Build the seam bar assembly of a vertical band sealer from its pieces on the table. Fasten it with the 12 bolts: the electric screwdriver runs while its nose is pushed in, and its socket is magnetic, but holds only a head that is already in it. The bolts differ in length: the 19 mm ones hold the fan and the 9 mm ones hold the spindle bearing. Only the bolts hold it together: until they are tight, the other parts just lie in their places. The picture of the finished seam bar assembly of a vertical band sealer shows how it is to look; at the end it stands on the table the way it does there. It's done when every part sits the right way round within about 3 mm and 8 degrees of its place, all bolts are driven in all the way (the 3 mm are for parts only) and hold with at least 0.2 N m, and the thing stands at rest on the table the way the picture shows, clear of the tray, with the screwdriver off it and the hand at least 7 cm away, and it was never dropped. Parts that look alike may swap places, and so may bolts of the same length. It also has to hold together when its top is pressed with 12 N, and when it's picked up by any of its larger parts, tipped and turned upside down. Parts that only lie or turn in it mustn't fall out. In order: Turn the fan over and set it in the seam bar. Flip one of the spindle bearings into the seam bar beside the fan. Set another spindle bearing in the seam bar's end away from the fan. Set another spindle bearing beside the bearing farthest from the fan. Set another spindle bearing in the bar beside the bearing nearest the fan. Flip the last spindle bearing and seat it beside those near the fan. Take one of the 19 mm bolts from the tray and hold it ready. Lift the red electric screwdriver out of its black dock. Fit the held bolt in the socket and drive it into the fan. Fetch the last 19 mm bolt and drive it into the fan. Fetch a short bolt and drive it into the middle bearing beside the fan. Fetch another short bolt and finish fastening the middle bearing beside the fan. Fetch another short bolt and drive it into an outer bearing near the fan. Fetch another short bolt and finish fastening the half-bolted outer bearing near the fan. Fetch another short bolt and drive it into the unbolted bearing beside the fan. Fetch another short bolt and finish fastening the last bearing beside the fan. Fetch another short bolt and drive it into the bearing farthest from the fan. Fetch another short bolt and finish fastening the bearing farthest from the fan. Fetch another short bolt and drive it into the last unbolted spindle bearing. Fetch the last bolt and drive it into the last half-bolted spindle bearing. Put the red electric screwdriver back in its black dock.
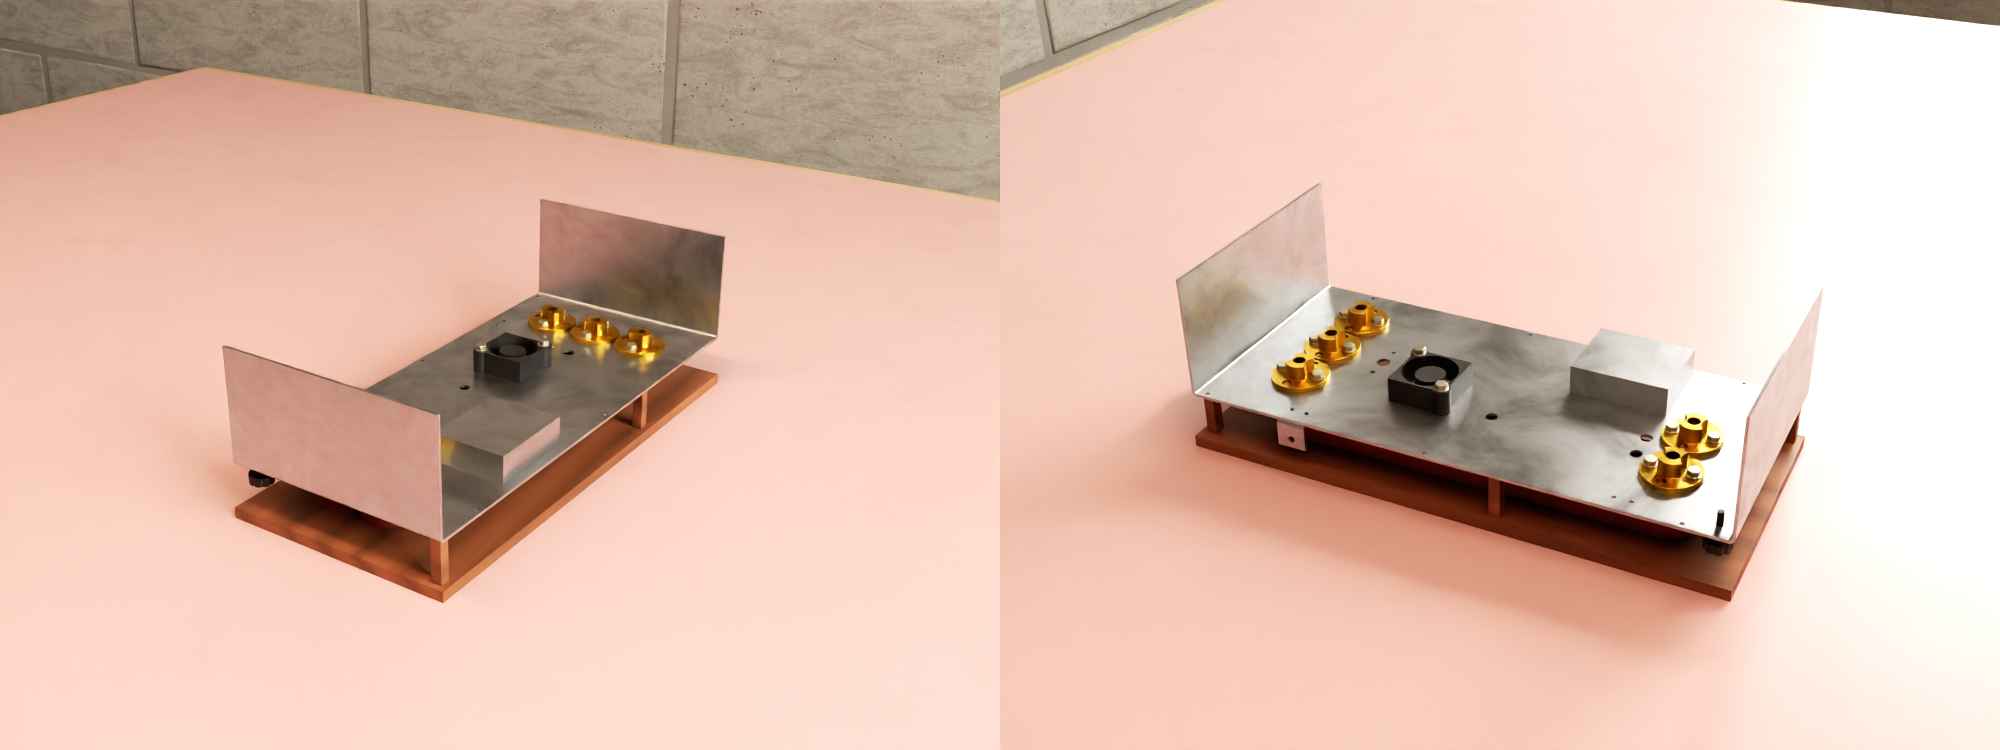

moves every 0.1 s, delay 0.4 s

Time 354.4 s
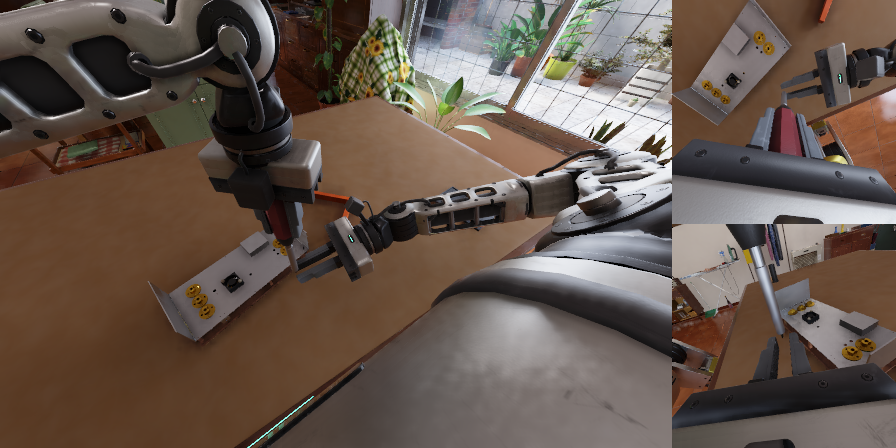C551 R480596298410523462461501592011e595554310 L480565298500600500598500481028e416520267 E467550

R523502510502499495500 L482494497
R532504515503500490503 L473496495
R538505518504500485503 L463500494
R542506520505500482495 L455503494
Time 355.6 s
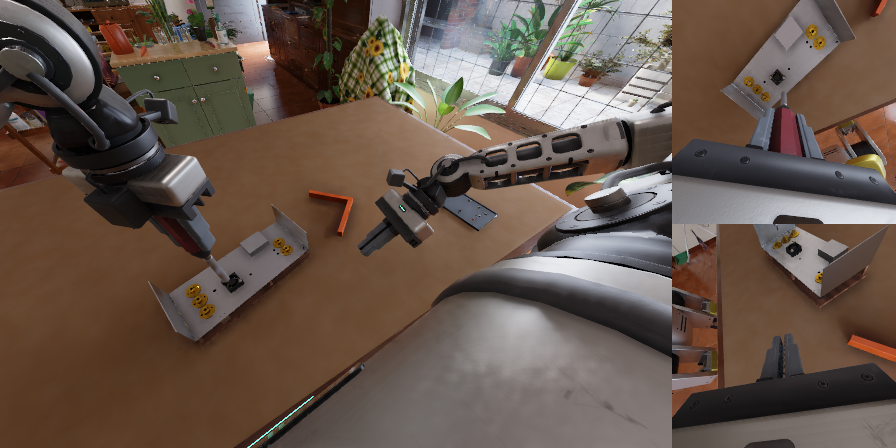C551 R515600313431565468462505592004e606526302 L447567294501600500598499481028e392525248 E467550

R551504524508501478500 L497505499
R551503523508501478500
R551502523508501478500e498490498
R551502523509501478500 L500499500
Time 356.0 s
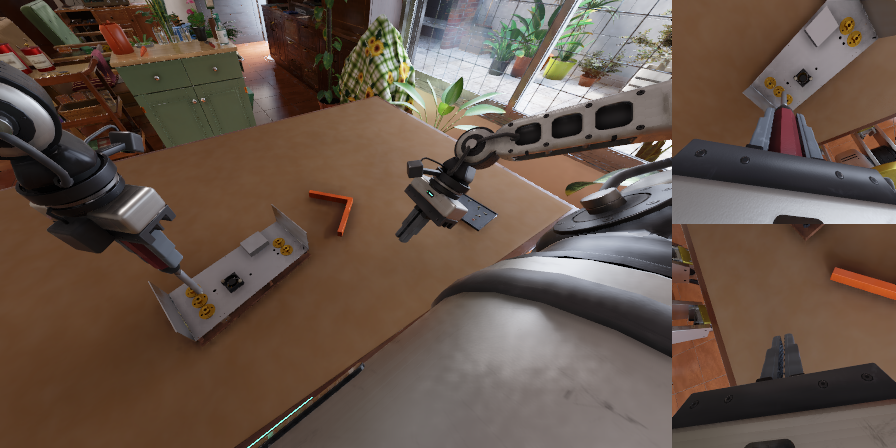C551 R537602323457587478465507594004e607514297 L434576293501600500598499481028e386530239 E467550

R552502523509501478500
R551503523509501478500
R551505521509501479500
R550506518508501480500
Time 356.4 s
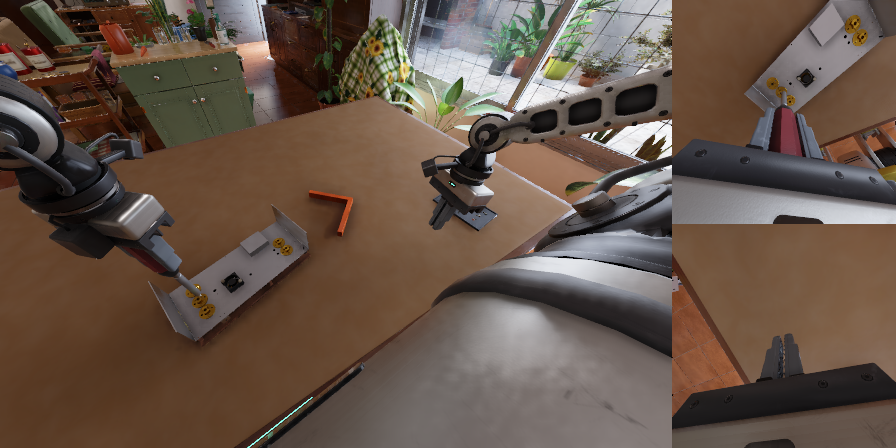C551 R559603333488599489469507595004e606508295 L433577292500600500598500481028e385531238 E467550

R542509515507501483500
R531512514506500487500
R519513510503500493500
R509510506501500497500
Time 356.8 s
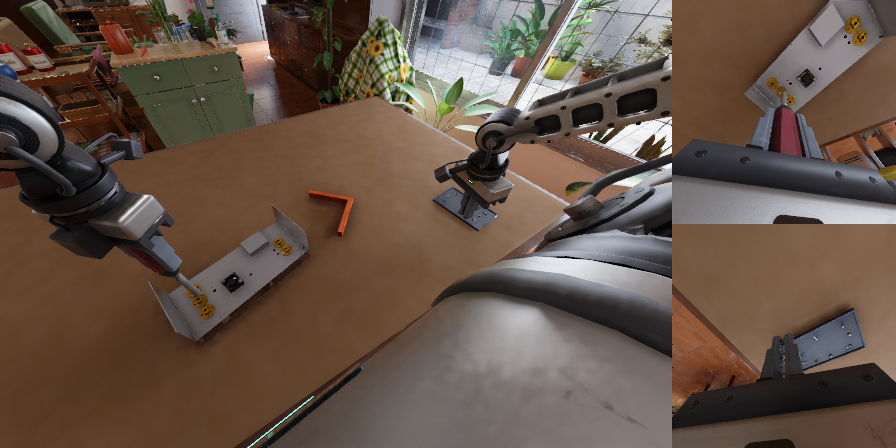C551 R582605343520598502473504596004e605506297 L433578292500600500598500481028e385531238 E467550

R503506502501500498500
R501502501
hold
hold
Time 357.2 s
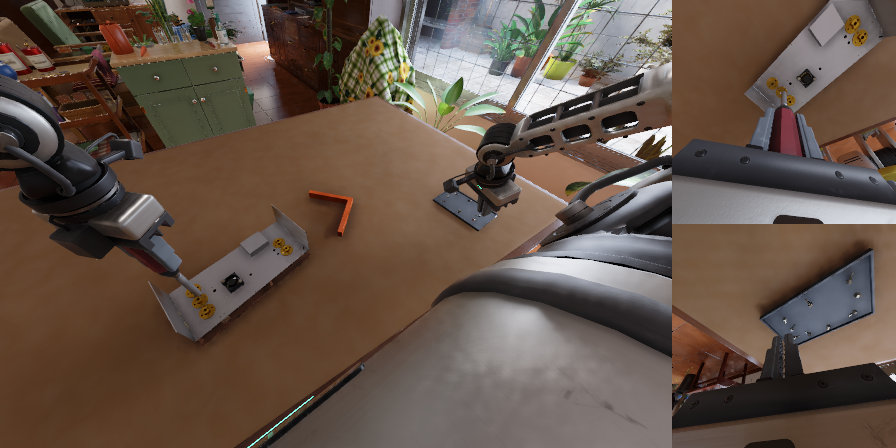C551 R596610349538592509474501597004e604509300 L433577292500600500598500481028e385531238 E467550

hold
hold
hold
hold
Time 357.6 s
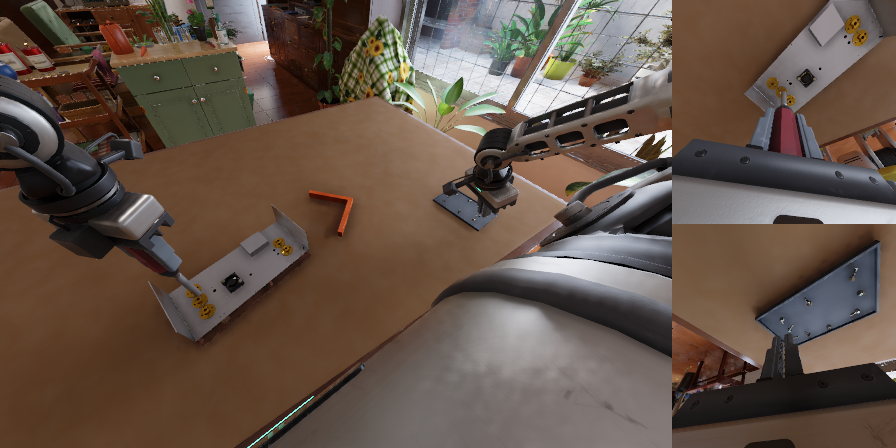C551 R597611350540591510474501597004e604511300 L433577292500600500598500481028e385531238 E467550

hold
hold
hold
hold
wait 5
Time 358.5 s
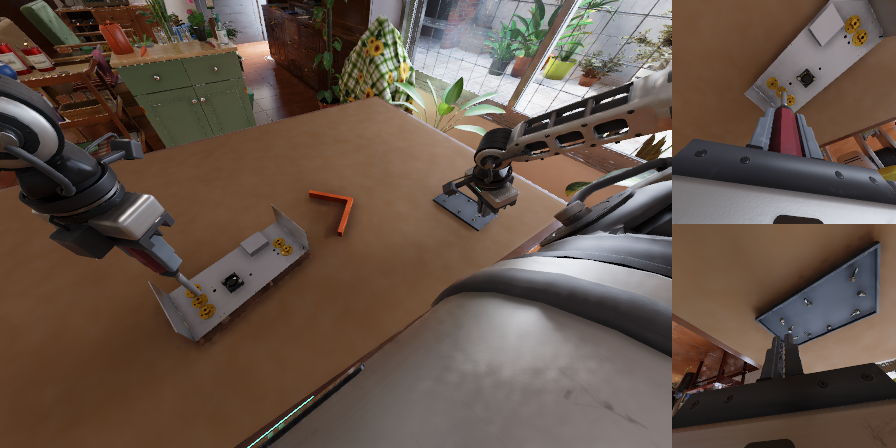C551 R597611349540591510474501597004e604511300 L433577292500600500598500481028e385531238 E467550

hold
hold
hold
hold
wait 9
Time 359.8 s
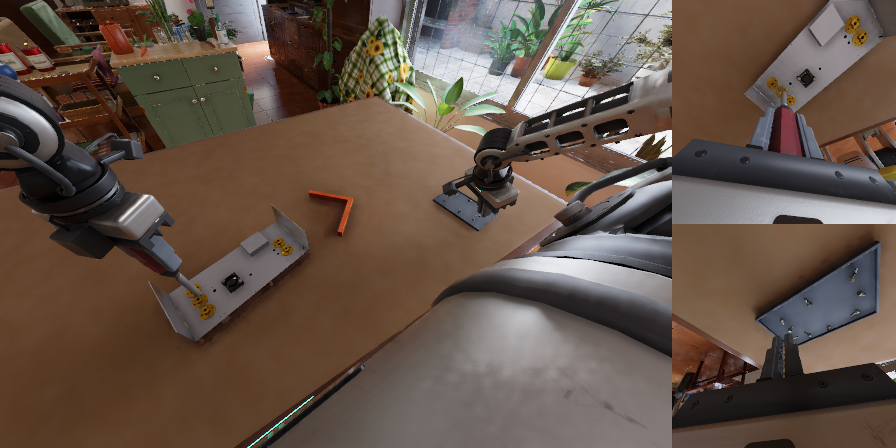C551 R597611349540591510474501597004e604511300 L433577292500600500598500481028e385531238 E467550

hold
hold
hold
hold
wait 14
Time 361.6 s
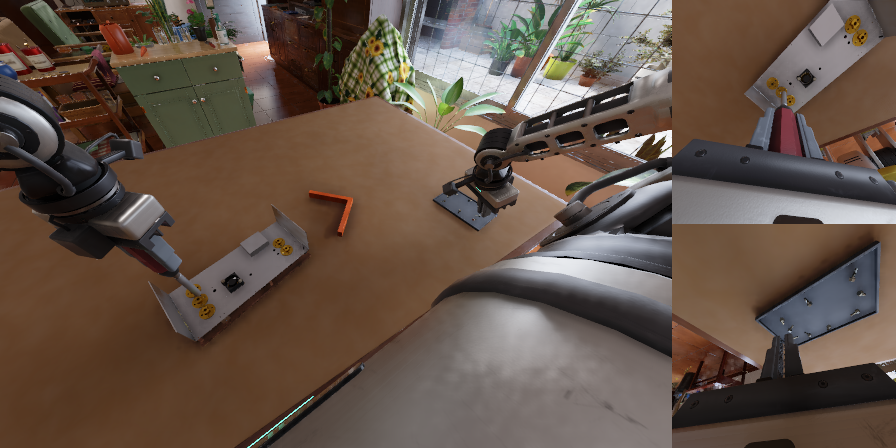C551 R597611349540591510474501597004e604511300 L433577292500600500598500481028e385531238 E467550

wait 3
R500501500 L500500500
R499502500500501501500 L500501501
R499505500500503501500 L501503502
R499508501500503500500 L501504502
R499509501500503500500 L501504501
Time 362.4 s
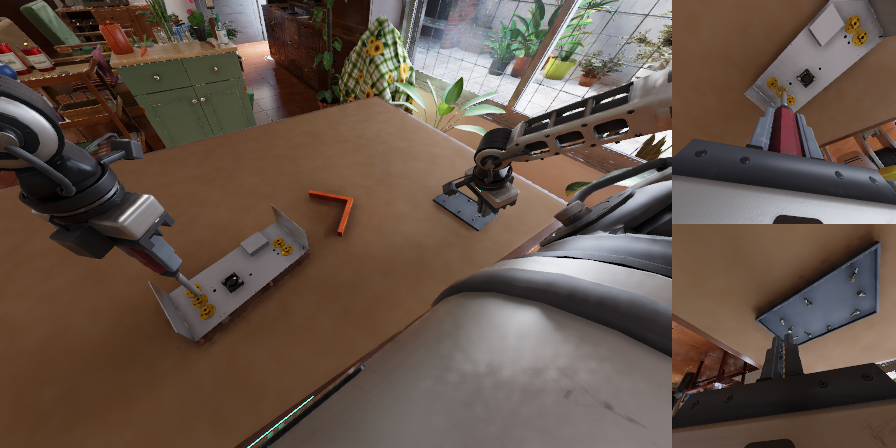C551 R597611349540591510474501597004e604511300 L433577292500600500598500481028e385531238 E467550

R499509500 L500504500
R500508500 L500503500
R500506500 L500503500
R499503500 L500503500
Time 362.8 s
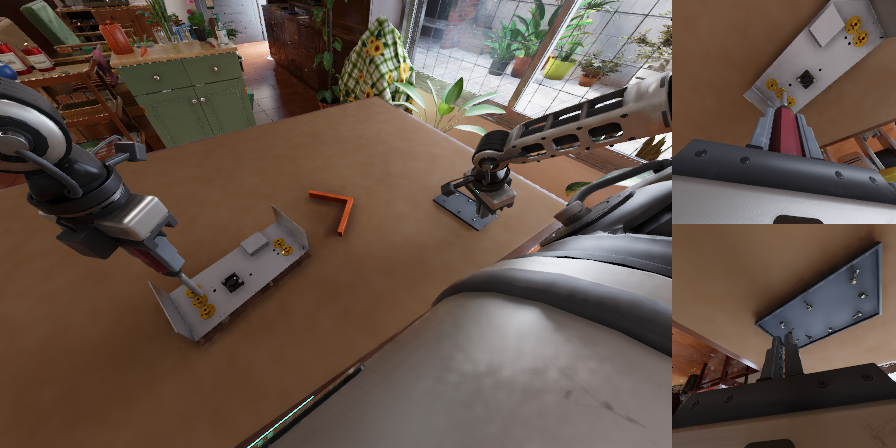C551 R596613350539592509477501597004e604513301 L433579293500600500598500481028e386532239 E467550

R497501499 L500502500
R495500499 L500501500
R495500499
R495500499
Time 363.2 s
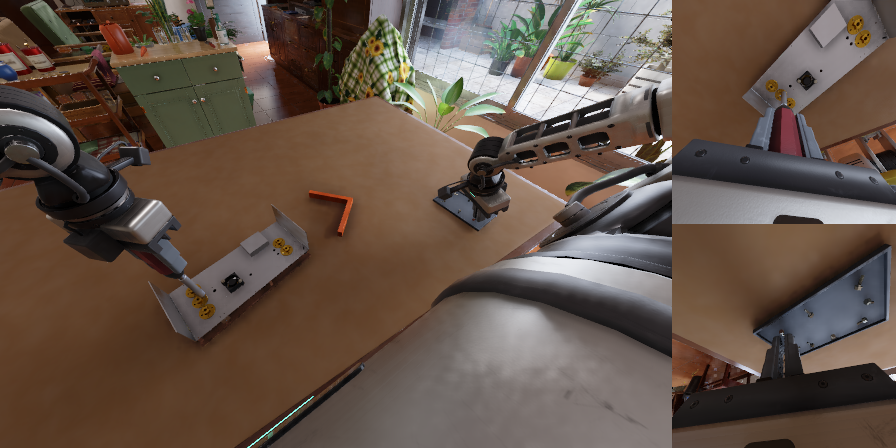C551 R596616350539592508478501598004e604516302 L433581293500600500598500481028e386533239 E467550

R495500499
R496500499499500504500
R498501499498500511500
R500502500497500516500
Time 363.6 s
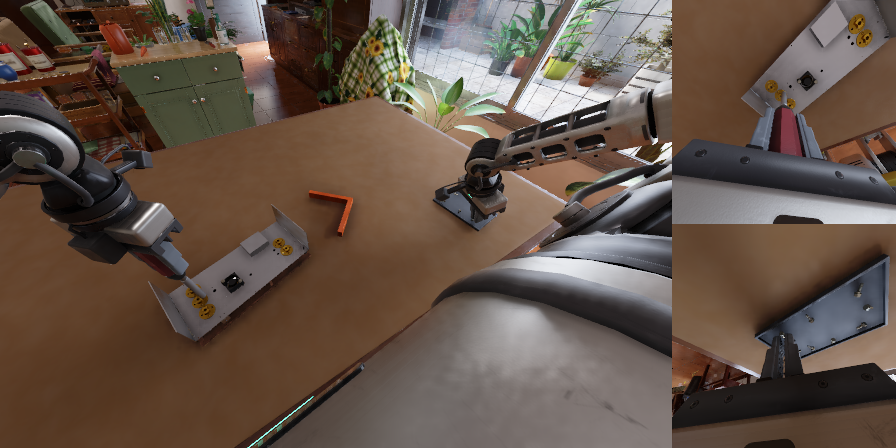C551 R595617349539592508478501598004e604517302 L433582293500600500598500481028e386533239 E467550

R500502500496500518500
R500502501496500518500
R500502500496500518500
R500502500497500515500
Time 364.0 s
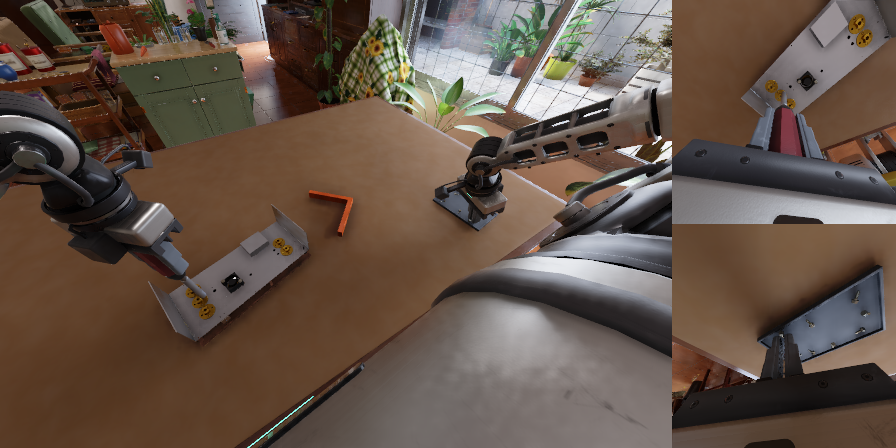C551 R593617349533594507478501598004e605516302 L433582293500600500598500481028e386533239 E467550

R500501500498500508500
R500501500499500502495
hold
hold
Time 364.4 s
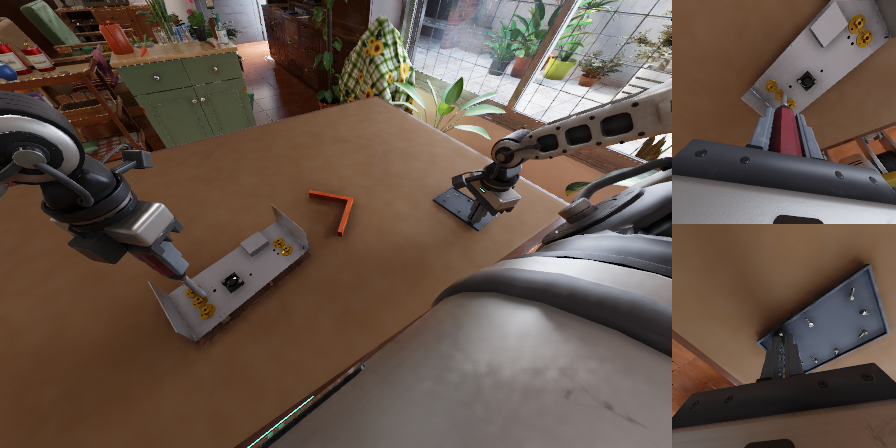C551 R593618349506600501478500598004e605513299 L433582293500600500598500481028e386533239 E467550

hold
hold
hold
hold
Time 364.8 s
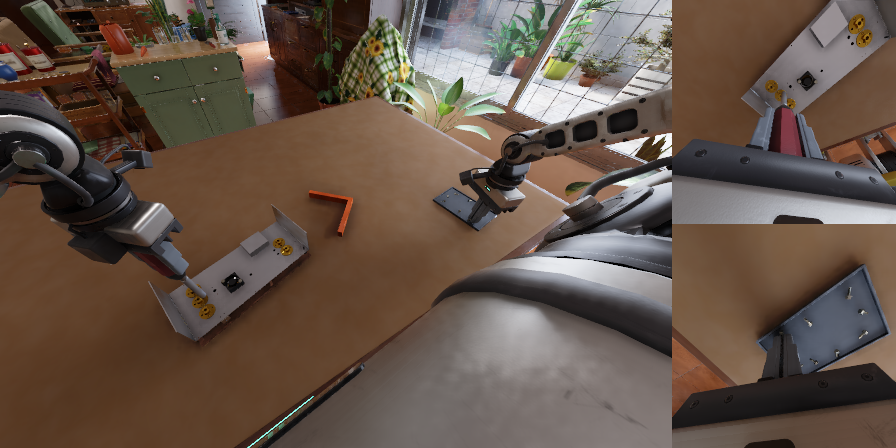C551 R593618349499600500478500598001e606513299 L433582293501600500598500481028e386533239 E467550

hold
hold
Re498497502 Le502518501
hold
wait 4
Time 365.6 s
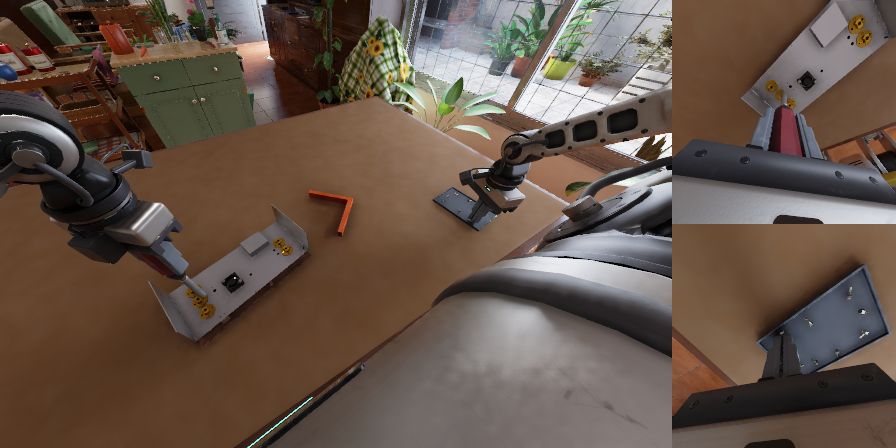C551 R593618349499600500479500598001e605513299 L433581293500600500598500481028e386536239 E467550

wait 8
L500501500
L500503500
L500503500
L500504500
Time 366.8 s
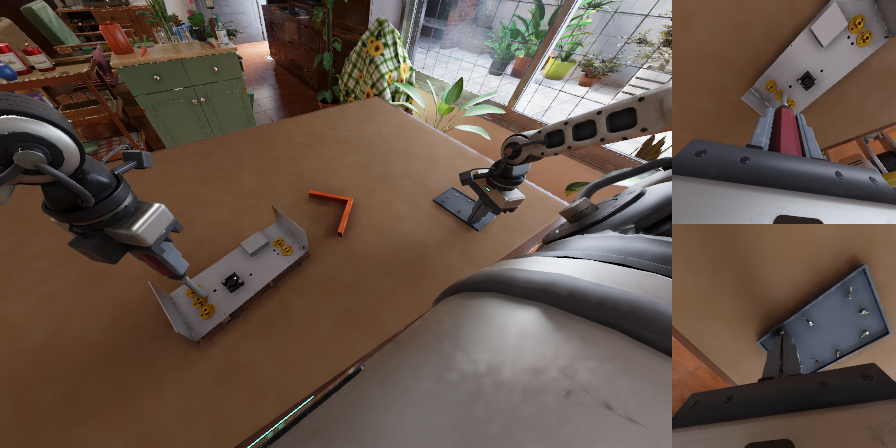C551 R593618349499600499479500598001e605513299 L433582293500600500598500481028e386538239 E467550

L500505500
hold
L500504500
hold
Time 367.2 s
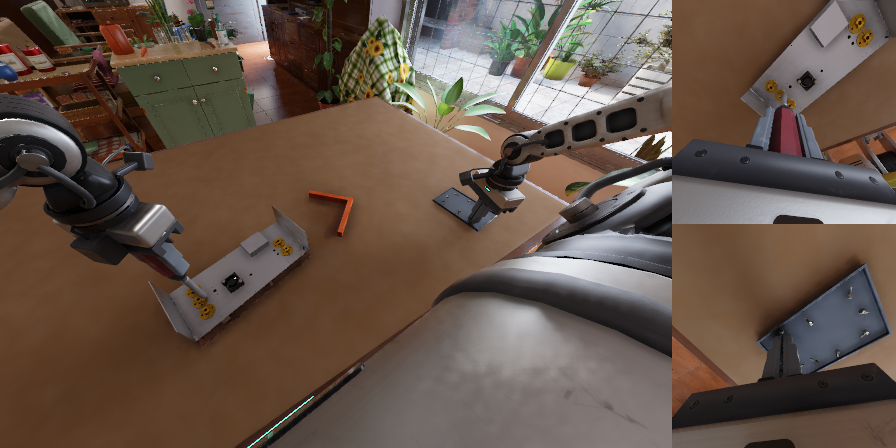C551 R593618349499600499479500598001e605513299 L433582293501600500598499481028e386538239 E467550

hold
hold
hold
L500504500
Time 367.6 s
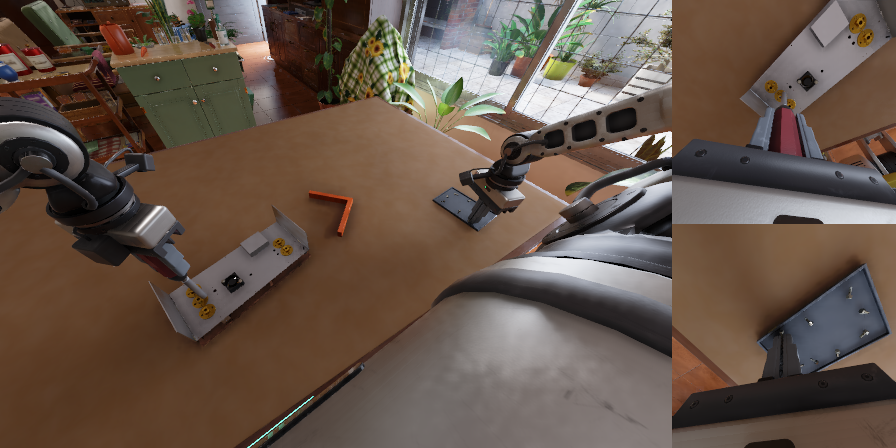C551 R593618349499600499479500598001e605513299 L433583293501600500598499481028e386538239 E467550

hold
L500505500
hold
hold
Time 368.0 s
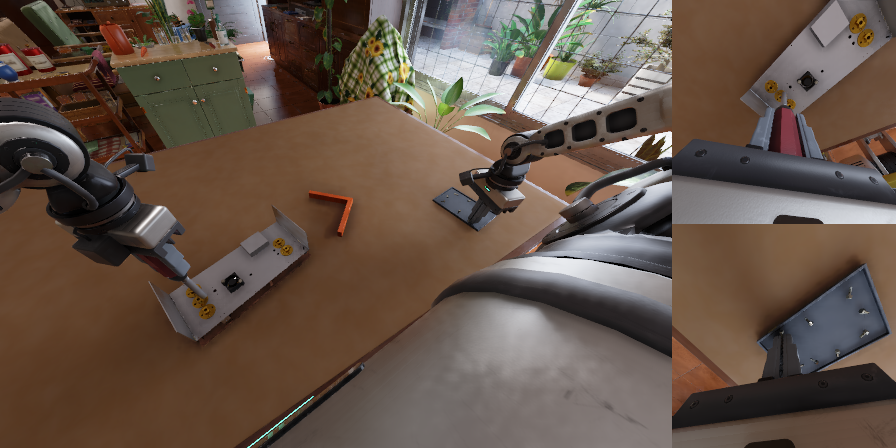C551 R593618349499600499479500598001e605513299 L433583293501600500598500481028e386538239 E467550

R500499500 L500505500
R500497500
R497492499500500501500
R490487496499500503500
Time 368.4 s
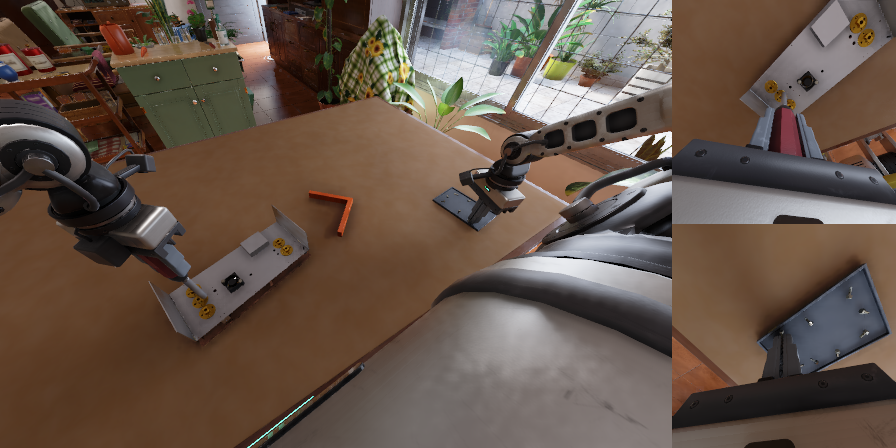C551 R593618349499600499479500598001e605513299 L433583293500600500598500481028e386539239 E467550

R482485492498499505500 L500505500
R471484488496498509500
R461486483495498512500 L500505500
R453489479494498515500 L500505500
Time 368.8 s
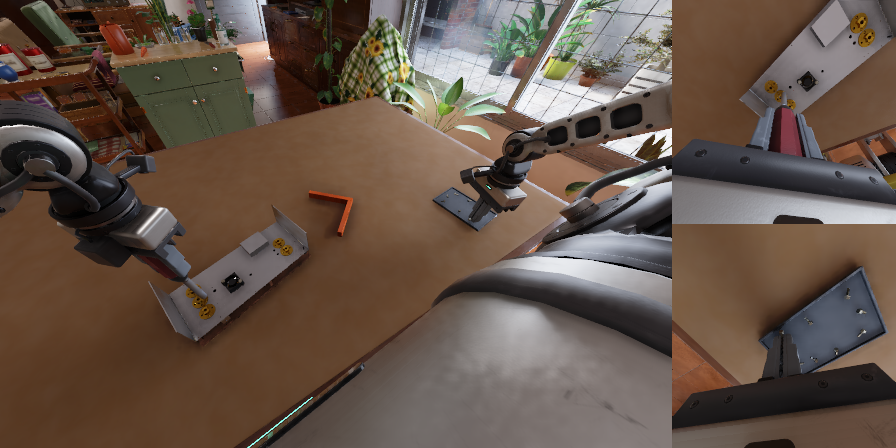C551 R592616349498600499479500598001e605511299 L433583293500600500598500481028e386539239 E467550

R448493476493498517500 L500506500
R447494476493497518500
R447495476493497518500
R447494476493498518500
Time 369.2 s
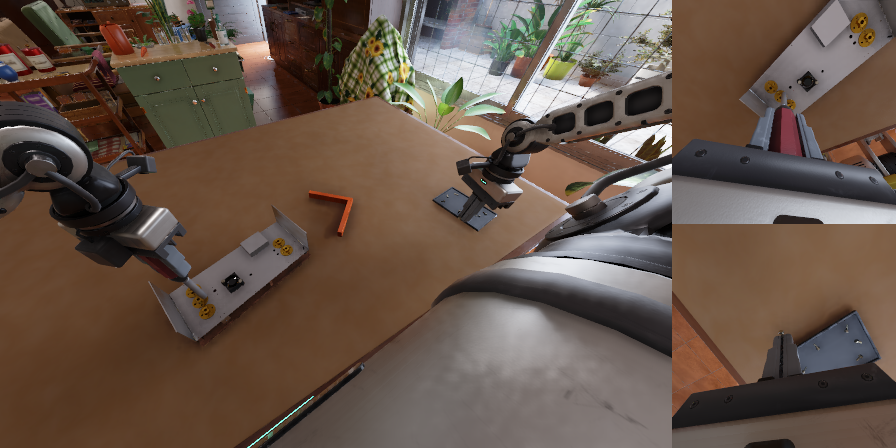C551 R578610343484599493476503597001e605507296 L433584293500600500598500481028e386539239 E467550

R447494476493498518500
R448494476494498518500
R448494476494498518500
R448493477494498518500
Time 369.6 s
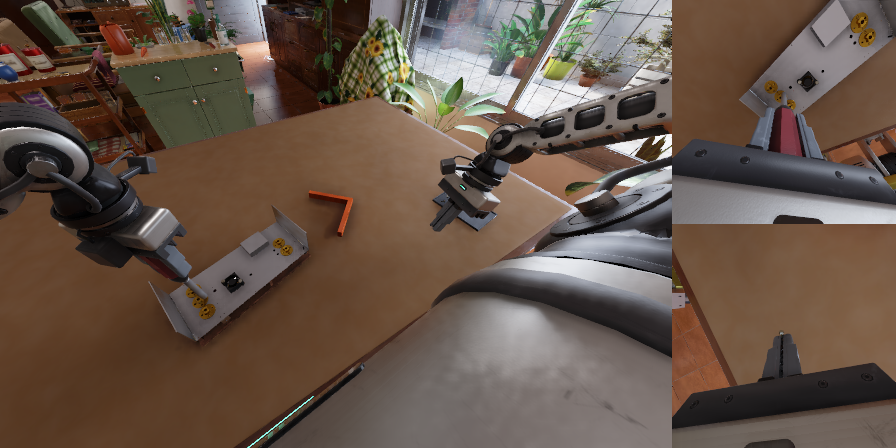C551 R555607332460590483471505596001e607510295 L433584293500600500598500481028e386539239 E467550

R448492477494498518500
R449492477495498518500
R449492476495499519500 L500505500
R449493477494499519500
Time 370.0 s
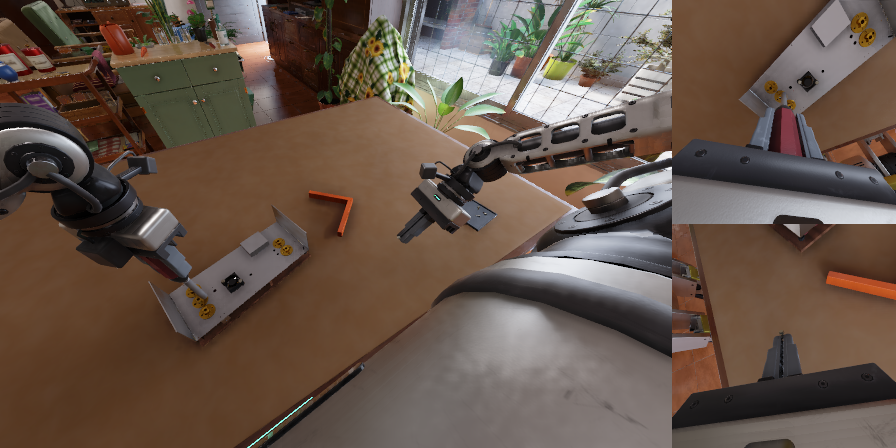C551 R532604322438574474467506594001e607517297 L433584293500600500598500481028e386539239 E467550

R449492477495499518500
R450492477495499517500 L500506500
R453493478496499515500
R459495482497500512500
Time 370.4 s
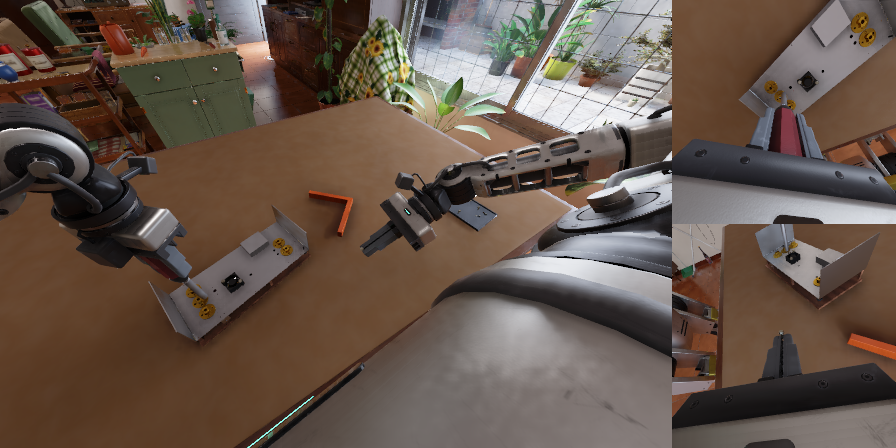C551 R510600311421552467463504593001e606528302 L433584293500600500598500481028e386539239 E467550

R467496486498500508500
R477498490498500504500
R487499494499500502500
hold
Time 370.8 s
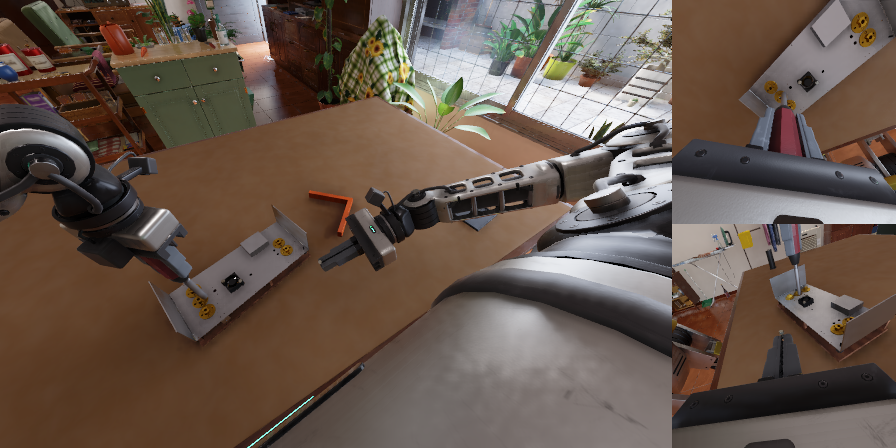C551 R489597302412529462461501592001e600544309 L433584293500600500598500482028e386539239 E467550

R499500500
hold
hold
Re502506495
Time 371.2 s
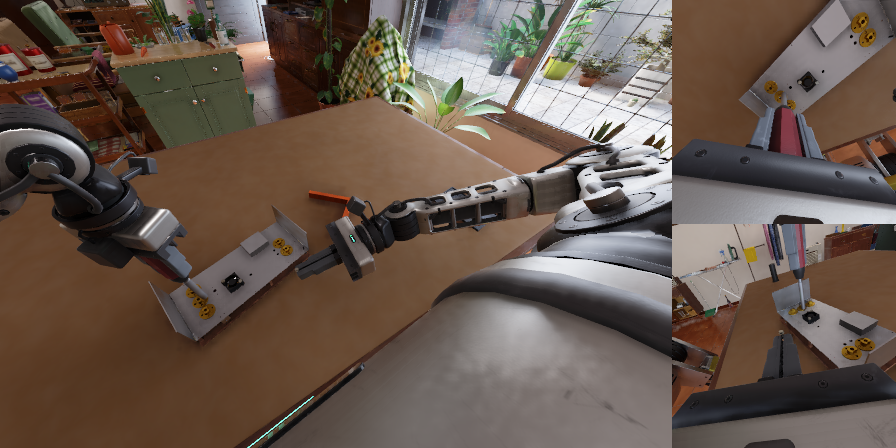C551 R481596298410523462461500592001e595553311 L433584293500600500598500481028e386539239 E467550

hold
hold
hold
hold
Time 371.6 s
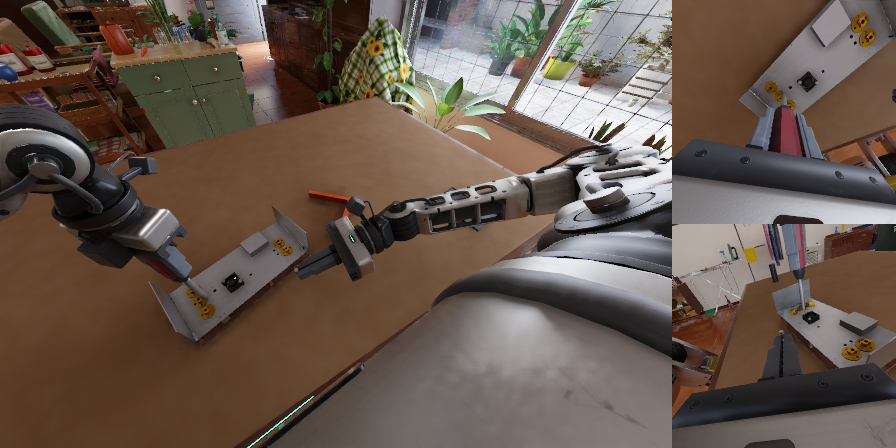C551 R480596298410523462461500592001e595553311 L433584293500600500598500481028e386539239 E467550

hold
hold
hold
hold
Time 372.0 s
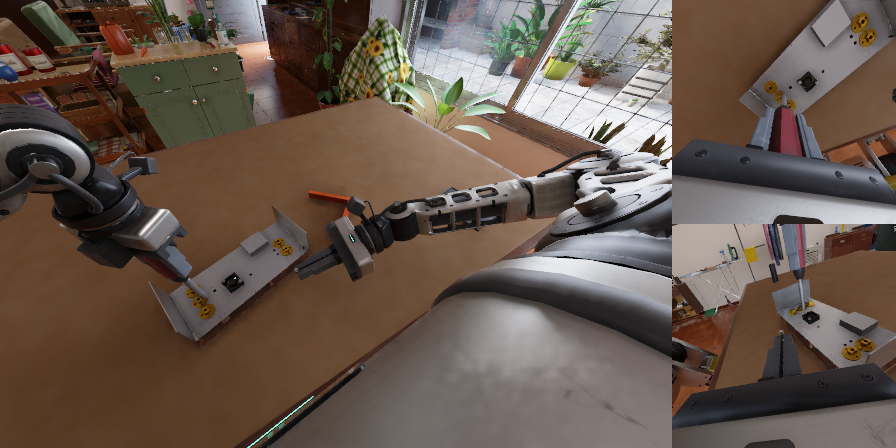C551 R481596298410523462461500592001e595555310 L433584293500600500598500481028e386539239 E467550

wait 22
L500505500
L500500500
L500494500
L503489500
L507484501
L516479501500499500500
L524477502500498500500
L534478503500497500500
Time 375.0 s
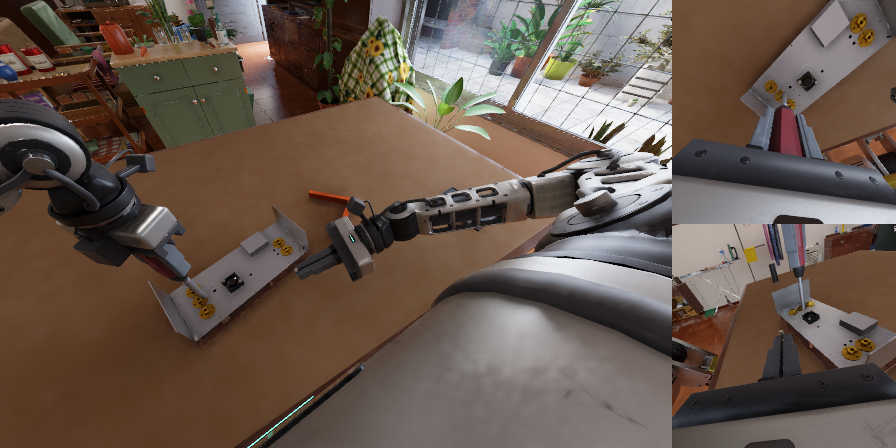C551 R481596298410523462461500592001e595555310 L433583293500600500598500481028e386538239 E467550

L542480503500496500500
L546481504500495500500
L547482504500495500500
L547484504500496500500
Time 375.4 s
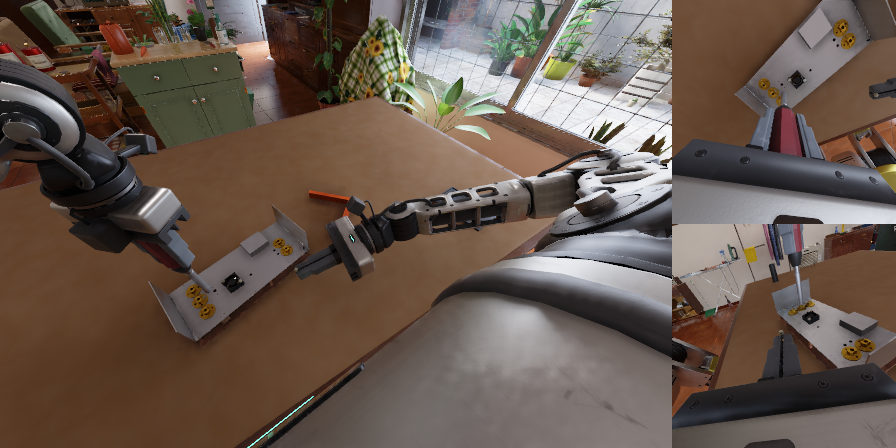C551 R481596298410523462461500592001e595554310 L439575293500600500598500483028e389535244 E467550

L546486503500496500500
L541488503501496500500
L535492503501497499500
L525496502500498499500
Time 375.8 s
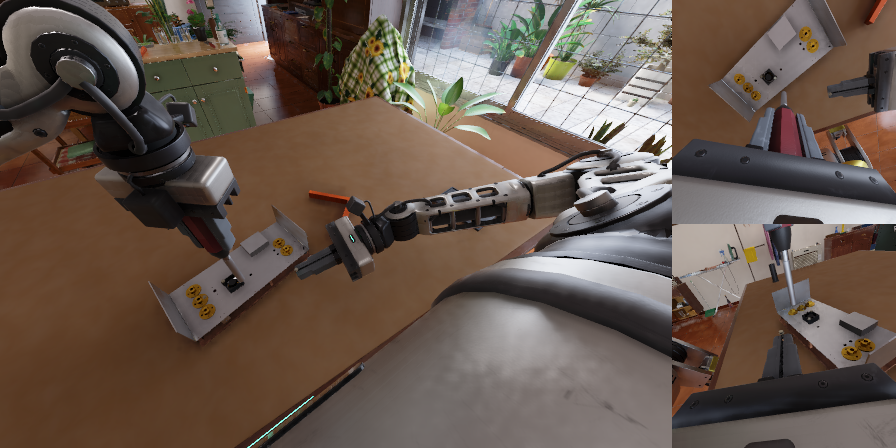C551 R481596298410523462461500592001e595555310 L458567295500600500599500490028e400529256 E467550

L515498501
L507499500
L502500500
hold
